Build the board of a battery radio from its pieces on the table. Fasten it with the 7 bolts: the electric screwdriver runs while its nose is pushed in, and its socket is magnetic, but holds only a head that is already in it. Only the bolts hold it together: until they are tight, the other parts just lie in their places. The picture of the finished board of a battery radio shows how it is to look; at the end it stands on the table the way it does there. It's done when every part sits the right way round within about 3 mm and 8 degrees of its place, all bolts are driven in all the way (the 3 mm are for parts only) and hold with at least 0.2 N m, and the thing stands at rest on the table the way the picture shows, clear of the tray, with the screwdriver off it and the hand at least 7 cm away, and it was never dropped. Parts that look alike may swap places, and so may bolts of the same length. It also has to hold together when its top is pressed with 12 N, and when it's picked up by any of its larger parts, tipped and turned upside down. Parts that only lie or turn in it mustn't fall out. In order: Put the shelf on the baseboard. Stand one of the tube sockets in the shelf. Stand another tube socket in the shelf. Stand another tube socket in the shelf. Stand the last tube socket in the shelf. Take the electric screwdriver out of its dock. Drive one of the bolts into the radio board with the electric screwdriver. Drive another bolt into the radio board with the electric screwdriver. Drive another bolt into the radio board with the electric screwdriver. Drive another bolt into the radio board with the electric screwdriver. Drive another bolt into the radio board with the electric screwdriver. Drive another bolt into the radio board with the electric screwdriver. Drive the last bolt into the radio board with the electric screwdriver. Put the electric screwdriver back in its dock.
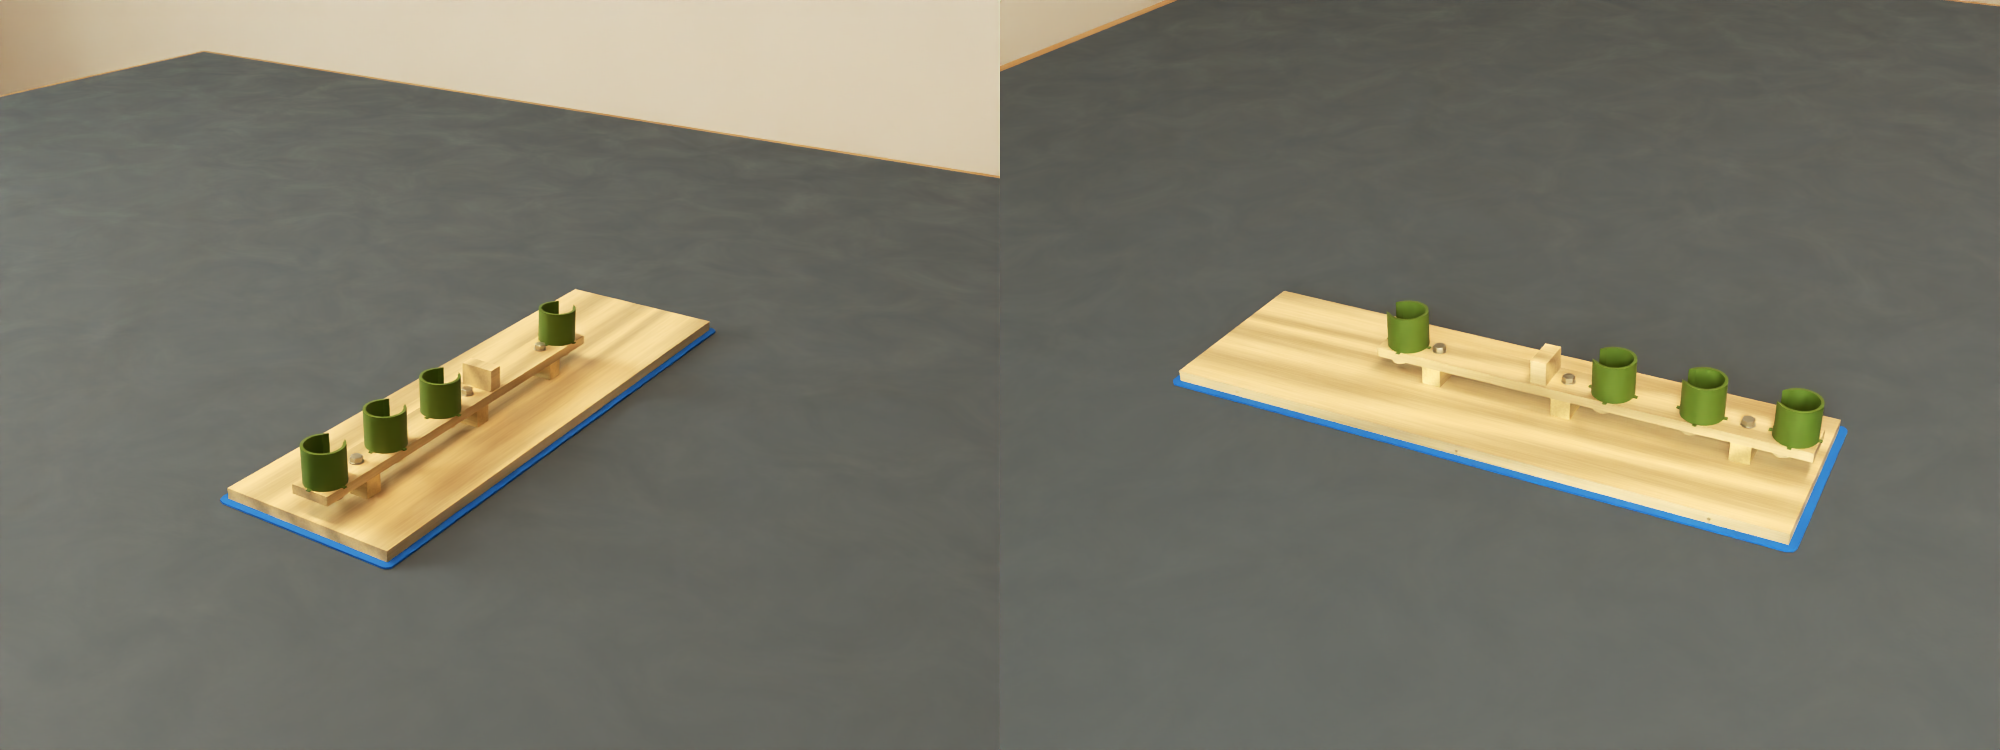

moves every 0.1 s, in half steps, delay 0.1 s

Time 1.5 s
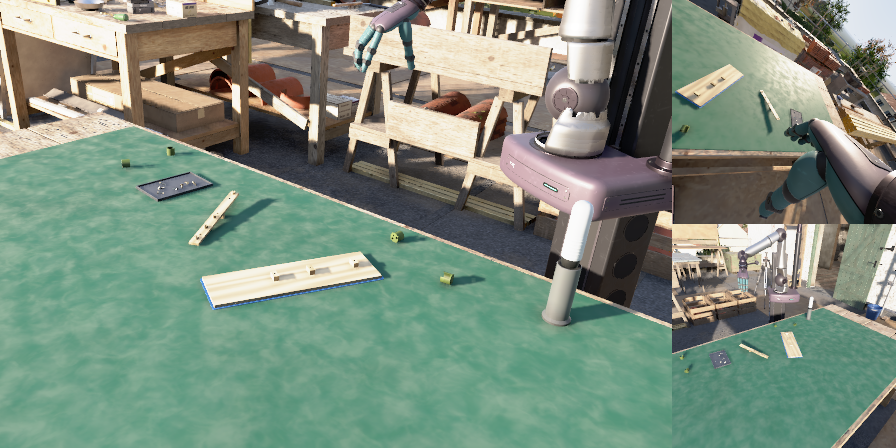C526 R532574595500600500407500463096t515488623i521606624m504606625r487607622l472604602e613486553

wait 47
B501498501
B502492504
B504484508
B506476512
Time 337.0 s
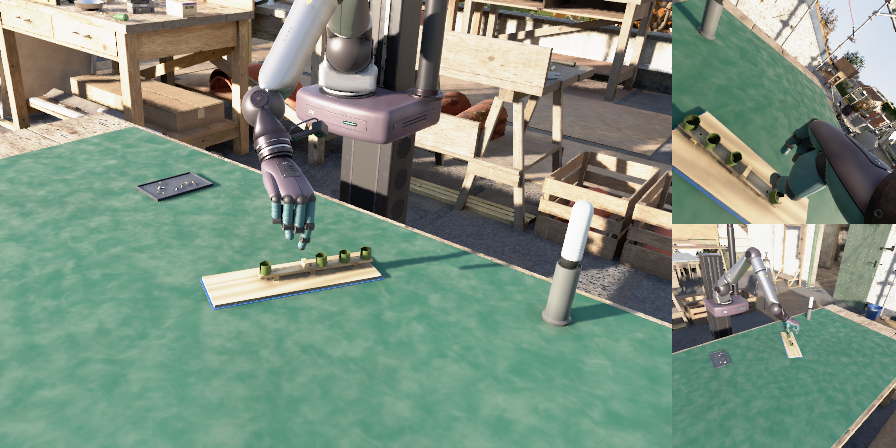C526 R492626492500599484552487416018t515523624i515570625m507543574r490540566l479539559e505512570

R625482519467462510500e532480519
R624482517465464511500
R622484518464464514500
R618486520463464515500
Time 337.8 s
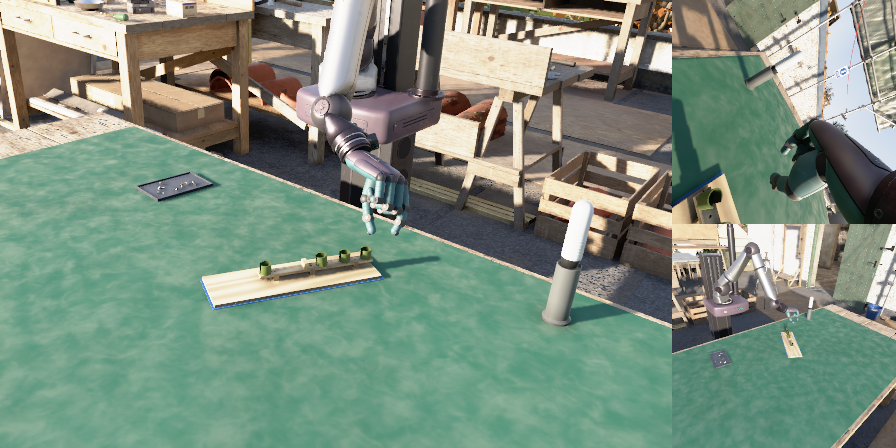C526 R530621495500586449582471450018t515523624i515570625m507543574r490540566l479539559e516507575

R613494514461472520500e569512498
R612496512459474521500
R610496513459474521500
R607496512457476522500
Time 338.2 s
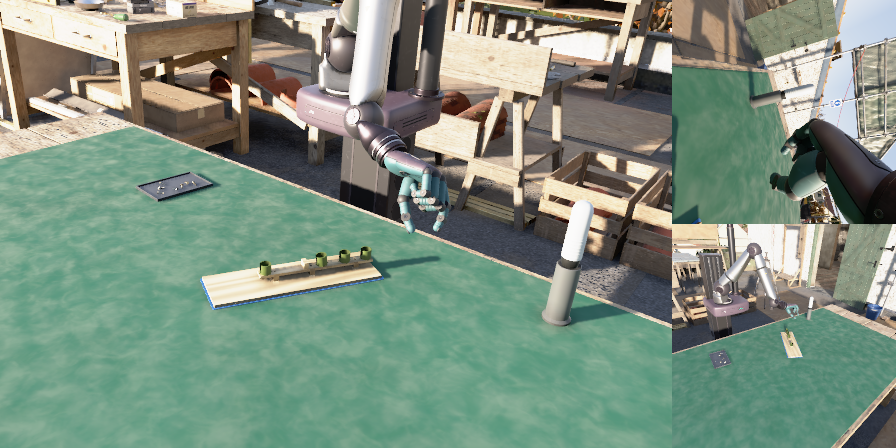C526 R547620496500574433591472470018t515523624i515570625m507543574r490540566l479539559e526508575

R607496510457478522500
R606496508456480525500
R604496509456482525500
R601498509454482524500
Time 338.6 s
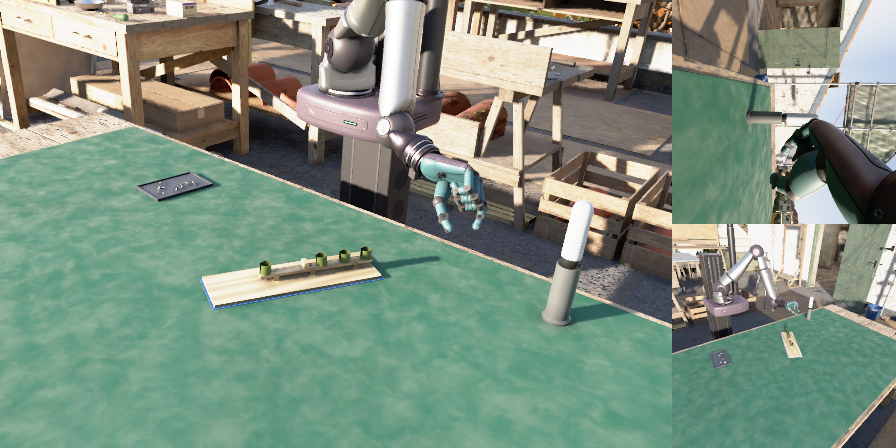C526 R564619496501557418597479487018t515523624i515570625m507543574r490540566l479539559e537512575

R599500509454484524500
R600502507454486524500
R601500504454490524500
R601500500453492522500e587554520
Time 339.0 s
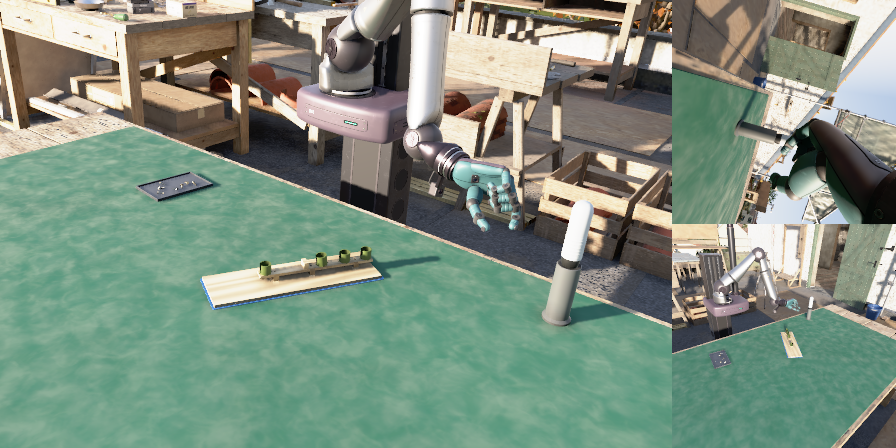C526 R579618497503536407599490499018t515523624i515570625m507543574r490540566l479539559e549517576

R597502495455494521500
R589502490456496518500
R571502481464498514500
R552500473473498509500
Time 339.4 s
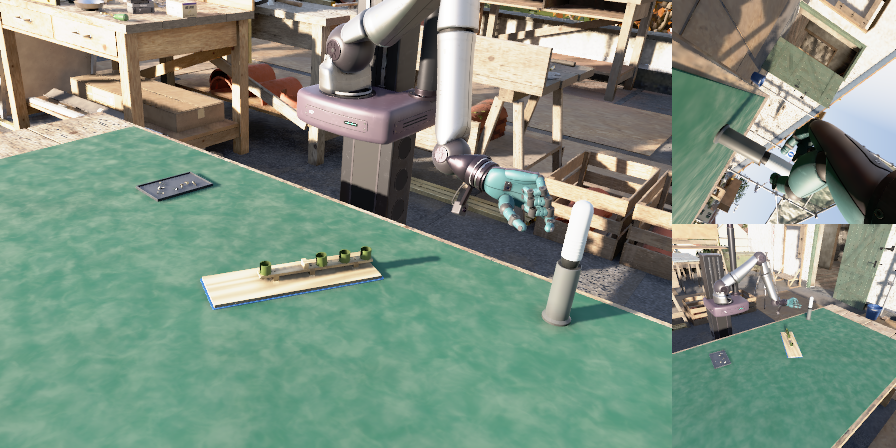C526 R595618495503514401600502504018t515523624i515570625m507543574r490540566l479539559e562525579

R530500467483500506500
R515498468
R506500477
hold
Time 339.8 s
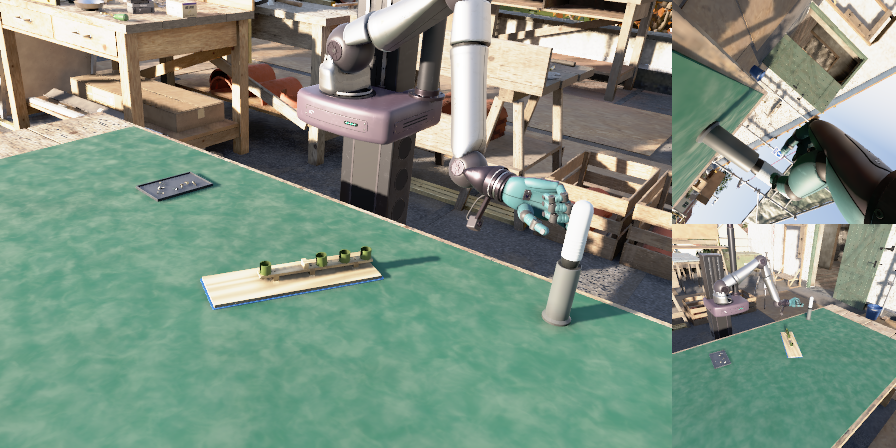C526 R601618491503502400600507503018t515523624i515570625m507543574r490540566l479539559e566531579

hold
hold
R498498501
hold
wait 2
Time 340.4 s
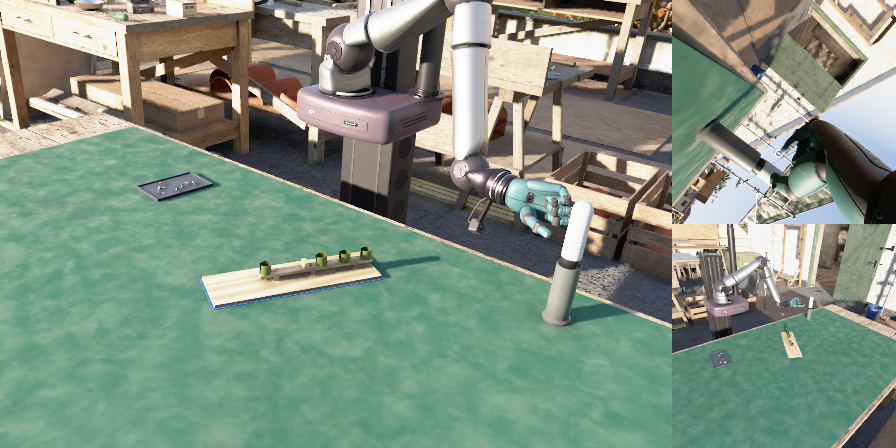C526 R602618489503501400600507503018t515523624i515570625m507543574r490540566l479539559e566532578

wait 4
Rt500497501i500504501m499500504r500500501
Rt500487502i500516502m499502518r500496510l500500502
Rt500475501i503525501m498521540r498509538l500499523
Rt500470498i503527498m497554546r497538553l497520545
Rt500477496i504518497m498553530r497565542l491554543
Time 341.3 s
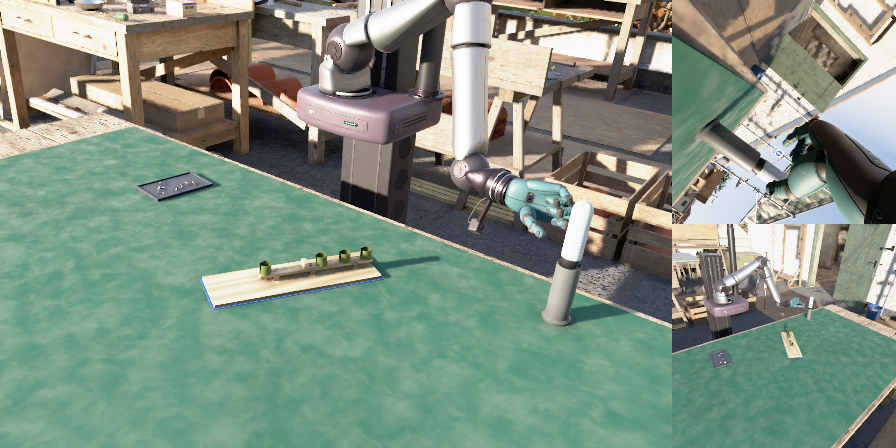C526 R602618489503501400600507503051t515505626i516591627m505552605r490540592l480536574e566532578

Ri504510498m500537510r498557517l491561520
Rt500495499m501519500r501527502l496540500
Rr501511498l501516495
Rl501508496
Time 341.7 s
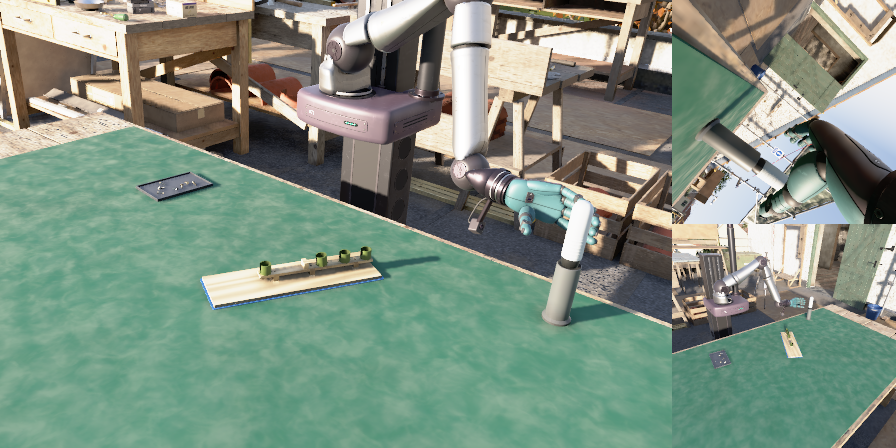C526 R602618489503501400600508503096t515487623i521604625m504603625r487602623l471598606e566532578

hold
Ri500502499
Rl500502499
hold
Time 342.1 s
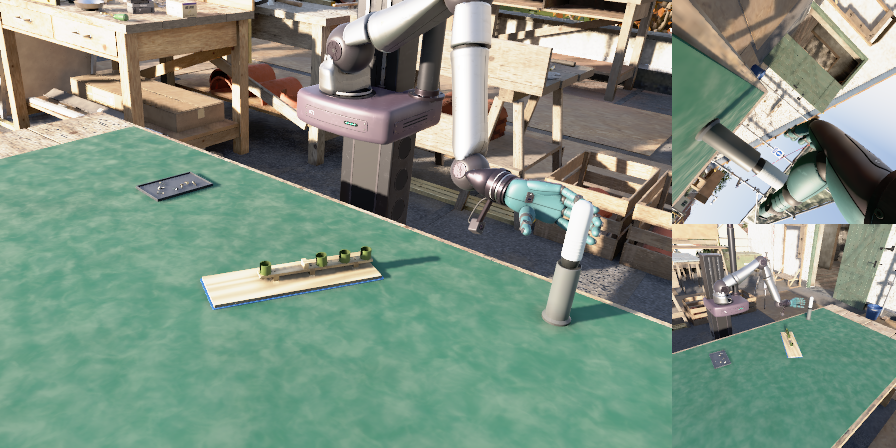C526 R602618489503501400600507503096t515488623i521603625m504606625r488606622l472603603e566532578

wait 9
R500498496t500516501i500492500m500489500r500489500l500492504
R501498479501500497500i500491500m500488500r500488500l500491505
R502498461i500490500m500488500r500488500l500492504
R504500442t500504500i500498499m500495500r500495500l500494503
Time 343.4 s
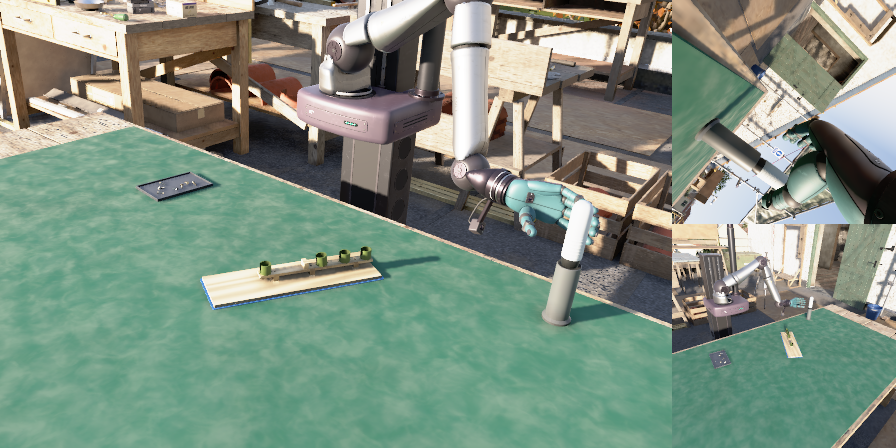C526 R602618488503501400600507503081t515500624i521594626m504598625r488597622l472598606e566532578

R505500427i500497499m500495500r500495500
R503500418i500498500
R502498413
R502496416
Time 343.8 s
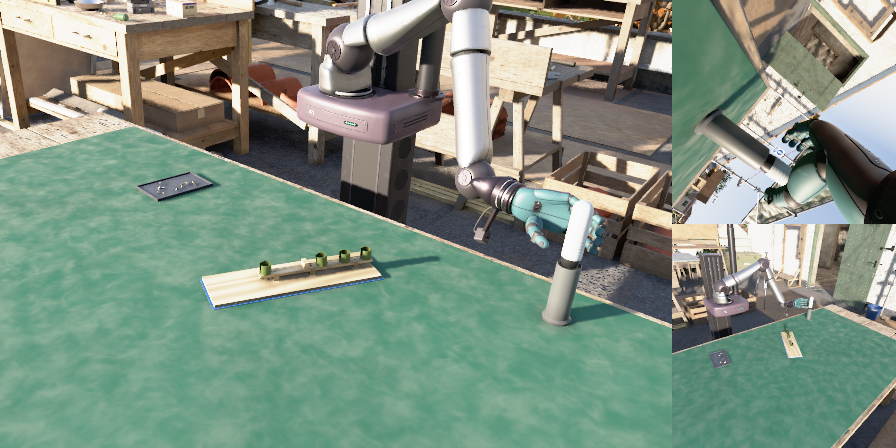C526 R602618478503502400600506503071t515504624i521590625m504590625r488590622l472592608e565536573

R501498423
R501498432
R500498444
R501496454
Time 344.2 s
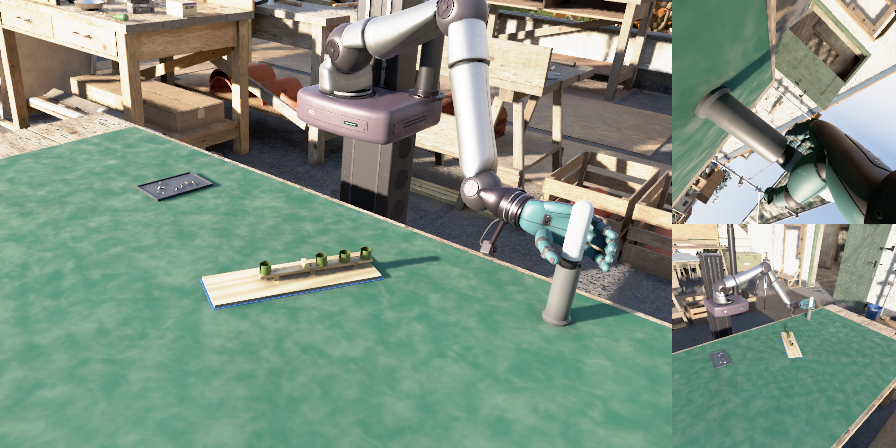C526 R603618465503502400600506503070t515504624i521590626m504590625r488590622l472592608e562542569

R500496466
R500498478
R500498487
hold
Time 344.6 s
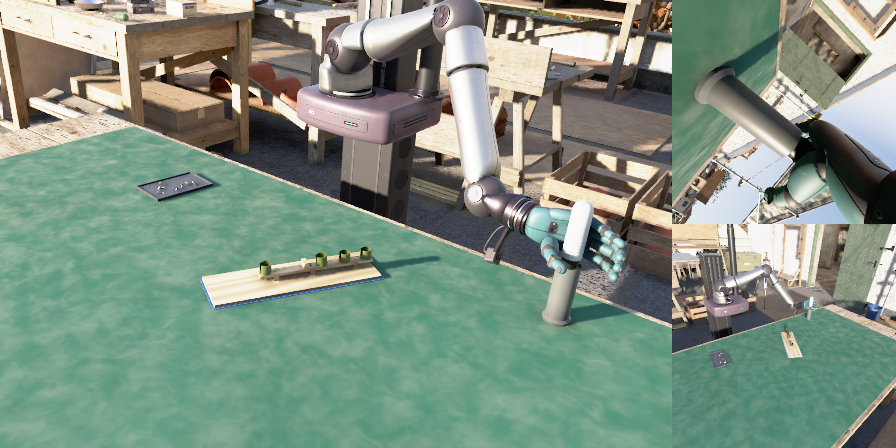C526 R603618459503502400600506503070t515504624i521590626m504590625r488590622l472592608e561545566

hold
hold
R498498501
hold
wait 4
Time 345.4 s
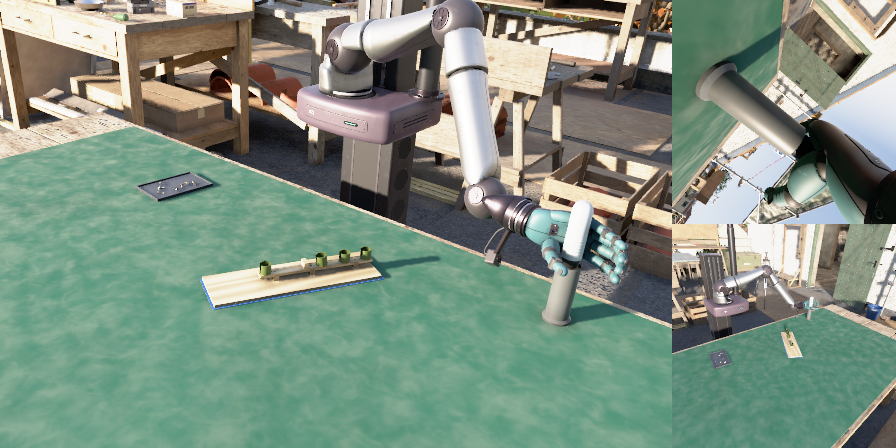C526 R603618457503502400600506503070t515504624i521590626m504590625r488590622l472592608e560546565

hold
Ri500499500
Rt502506500i501486498m500494499r500499500
Rt509521499i501464484m500474491r500486498l501493502
Rt515542492i500453457m501456469r501457480l504467500
Rt515546484i499469444m501459449r502449451l507445478
Rt510536483i499489460m501479451r502467446l505454450
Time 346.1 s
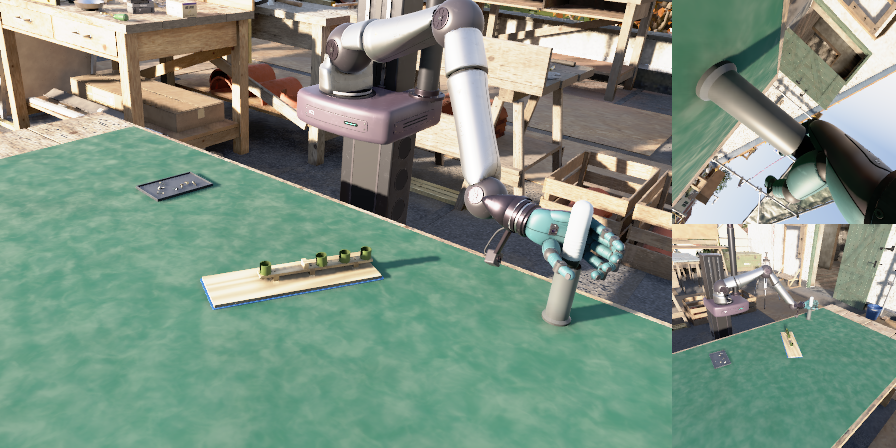C526 R603618457503502400600506503016t524525623i521551607m504562614r488570617l473580611e560545565

Rt504518488i500502481m500495471r501490462l500480452
Rt501514488i500502489l500501470
Rt501509491i500503489m500500491r500501489l500503488
Rt501508491i500503489m500501490r500502489l500505485
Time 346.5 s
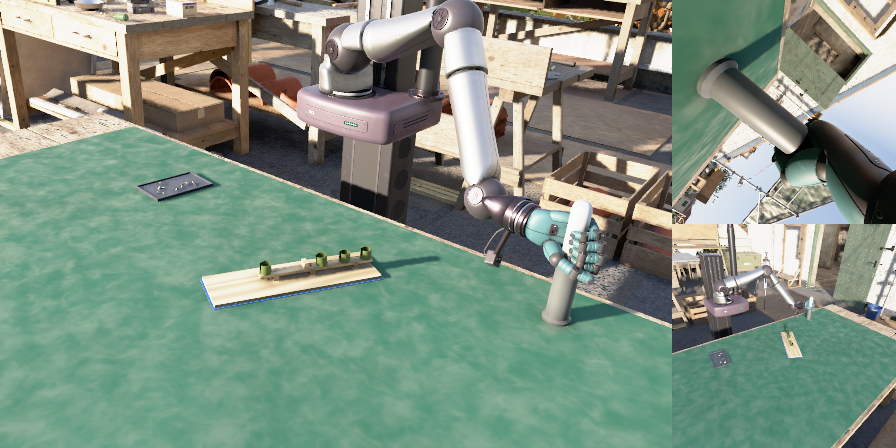C526 R603618457503502400600506503000t533559606i520540573m505539573r490535570l478533568e560546565

Rt501507494i500504488m500501490r501503488l501505486
Rm500502489r501503487l500506486
Rt500505498i501505488m500502488r500504486l501507485
Rt500507496r500504485l500508484
Rt500507497i501506487m500503487r500505485
Ri501506486m500503486r500506484l500508483
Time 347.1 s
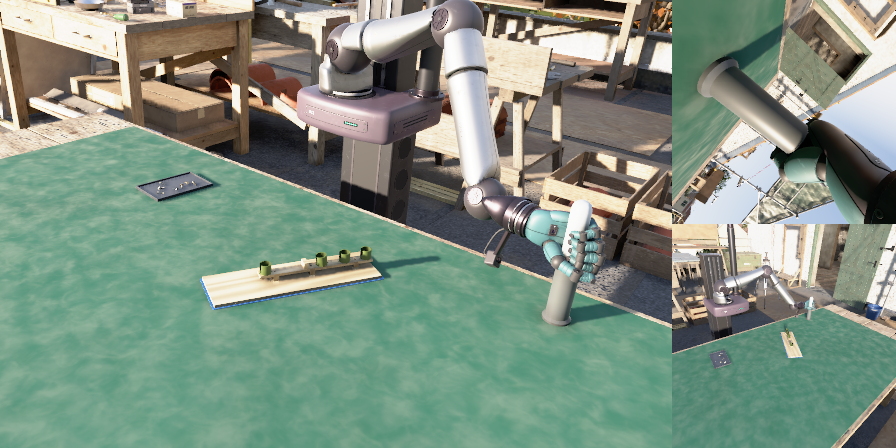C526 R603618457503501400600506503000t534563601i520540571m505539571r491534569l478533567e560546565

Rt500508496r500507483
Rm500504485l501508482
Rt499509495i500506485r499506483
Rm501505485r499506482l501508482
Rt499510494m501506485l501508481
hold
Ri501506484m500505484
Rt499510493r500506482
Rt499511493l501508481
Rm500505483r500506481
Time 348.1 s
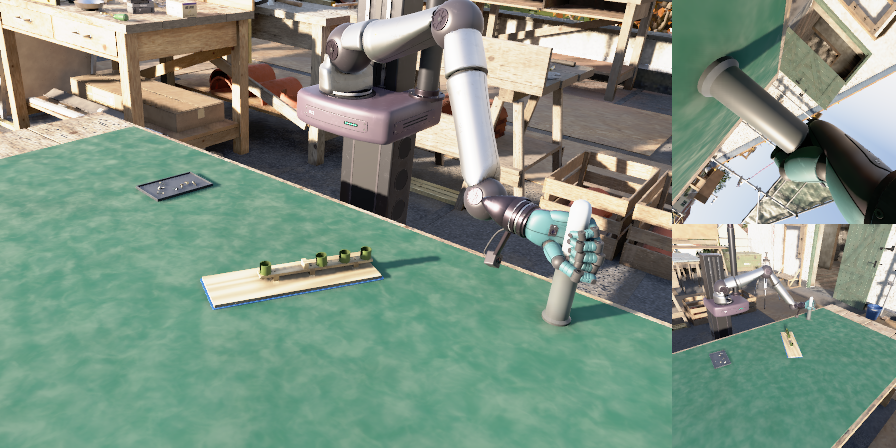C526 R602618456503501400600506503000t534564603i520539571m505539571r491534568l479532565e560546565

Ri500506483
Rt499511492l501508480
Rr500506480
Rm500505482
Ri501505483l501508480
Ri501505482r500507479l501508479
Rm500505481
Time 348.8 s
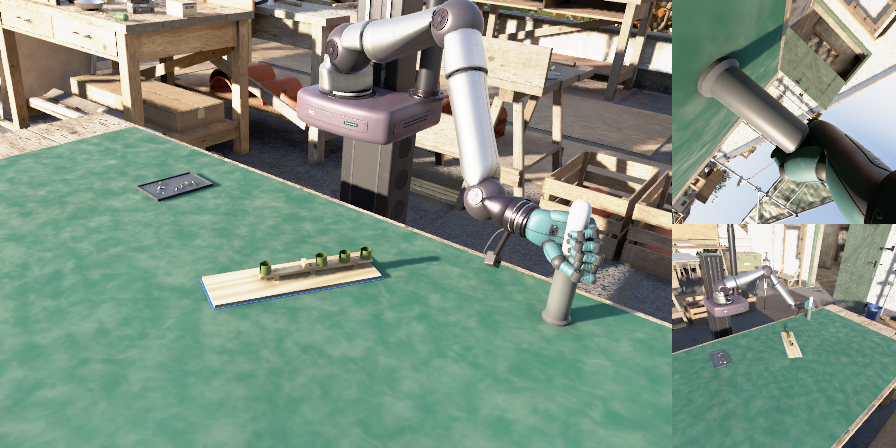C526 R602618456503501400600506503000t535564602i520539570m505538570r491533567l479531565e560546565

hold
Ri500506482
Rt499511493
Ri500506481
Rm500505481
hold
Rt498511493m500505480
hold
hold
Rl500508480
hold
hold
Rl500508480
Rr499507480
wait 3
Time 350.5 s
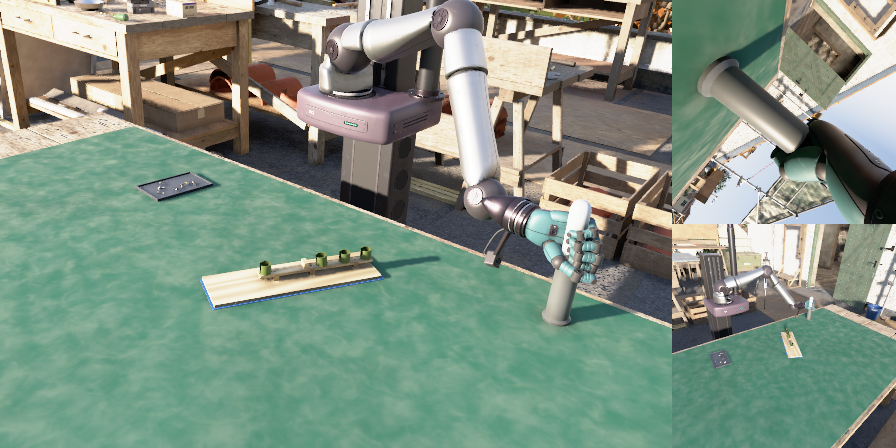C526 R603618456503501400600506503000t535564603i520538570m505538570r490532567l478530564e560546565

hold
hold
Rl500508480
Rt499511493
hold
Rm501505480
hold
hold
Rt498511493r500507480
hold
Ri501506481
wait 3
R503498510
R503492510m500506480
R502486508
R500474509
R500460509
R501442506
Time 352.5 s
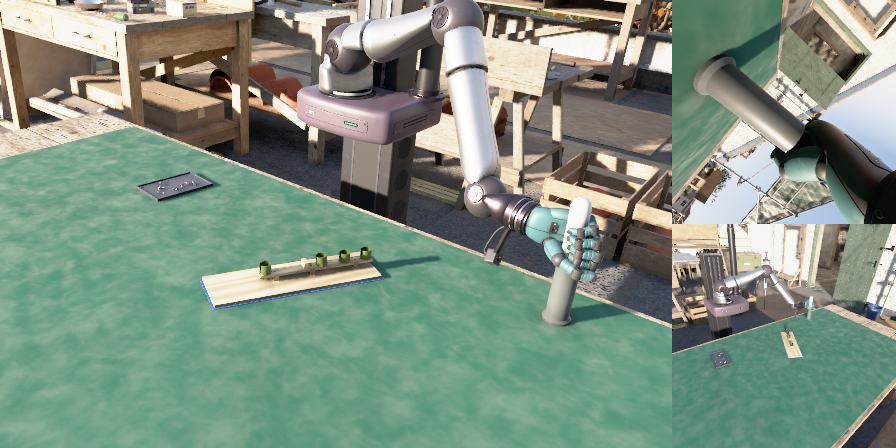C526 R603616457503501400600506503000t535563604i520538570m506537570r491532567l479530564e560545565

R499430503
R500416500t498511492
R501406502503500501500
R502404504
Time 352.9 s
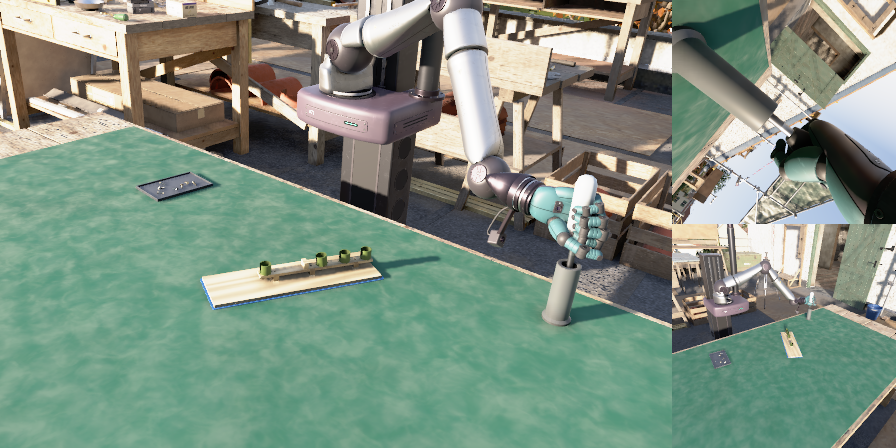C526 R603606457503501400600506503000t535564603i520538570m506537570r491532567l479530564e559538568

R500404504i500507482
R500416504
R499428503
R499442503
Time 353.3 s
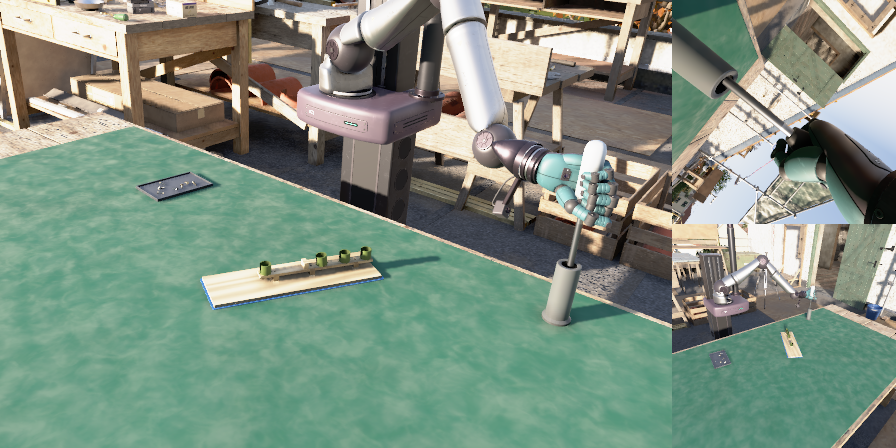C526 R603592457503502400600507503000t534564603i520537569m506538570r491532567l479530564e557528572

R499456503
R500472504
hold
hold
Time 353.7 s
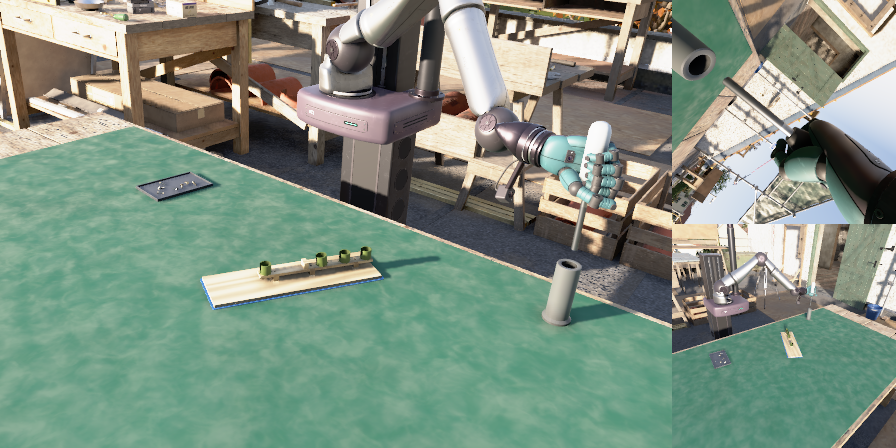C526 R603586457503502400600507503000t534564603i520537569m506538570r491532567l479530564e555524574

hold
R499496503t499511494
Rm499505480
hold
hold
hold
hold
hold
Rt498512492m500506480
Ri500507483
hold
Rt498512491
hold
hold
Rm501505480
hold
hold
hold
hold
hold
hold
hold
Rm500506480
Ri501507483
hold
hold
Rt498511493
hold
hold
hold
hold
hold
hold
hold
hold
hold
Ri500507484
hold
hold
hold
hold
hold
hold
hold
Rm499505480
hold
hold
hold
hold
Rm500506480
hold
hold
hold
hold
hold
hold
Rl500509480
Rm501505480
hold
hold
Ri501507483
hold
hold
hold
hold
hold
Rm500506480
hold
Rt499511493
hold
hold
Ri500507483
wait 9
R491498509
R478500518
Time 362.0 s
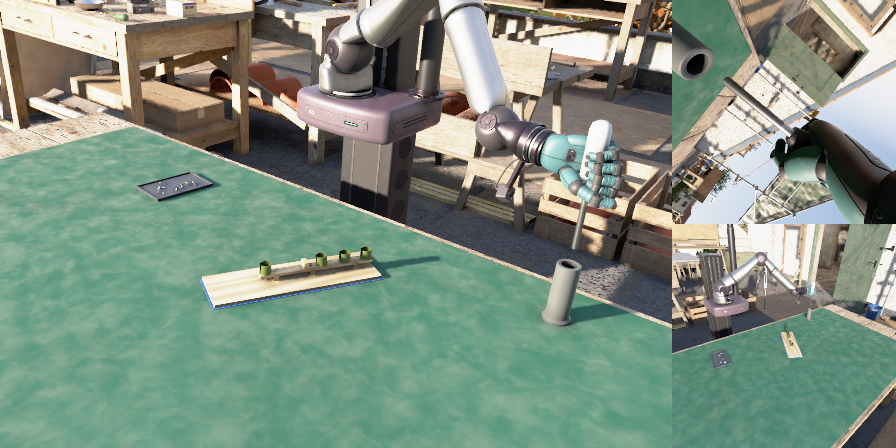C526 R603586457503502400600507503000t535564603i520538569m506537570r491532567l479530564e555524574

R458502533m499505480
R442504545t499511492
R426508556501502502500
R411512566502504504500e483462524
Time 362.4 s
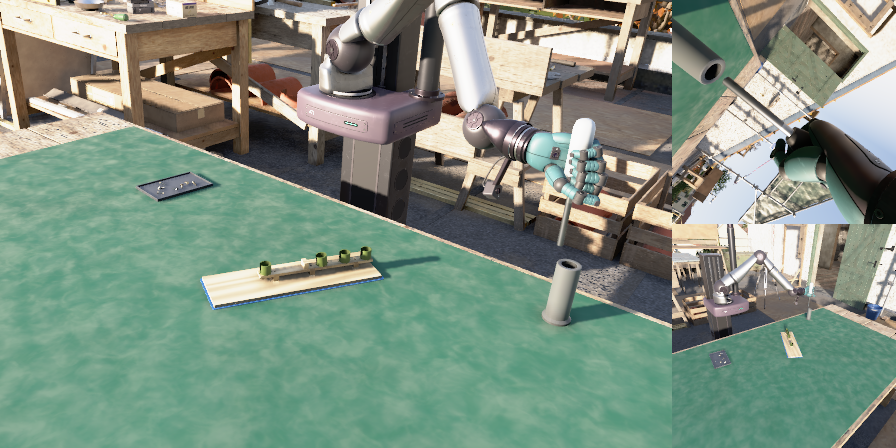C526 R597587462503502400600507504000t535564603i520538569m505537570r491532567l479530564e553521576

R400516572503506505500
R393516580505508506500m500506480l499508480
R390516584505508506500
R388516585506510508500
